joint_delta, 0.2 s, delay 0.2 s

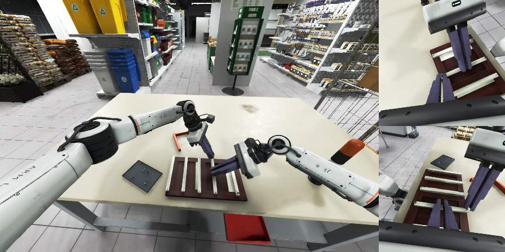R joints 50 46 -61 94 -76 60 -61, 468 -79 38, 0 75 -66, 100 0 0, 9. L joints 79 5 -87 49 -74 71 -66, 550 -69 44, -12 -46 -88, -97 25 0, 6. Torso joints 297. Base. Head 4 38. Camera 156 6 519, 79 5 -61, 7 -100 0

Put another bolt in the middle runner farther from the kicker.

R500499498498498501501501 L495497499492499498494494 B500500500
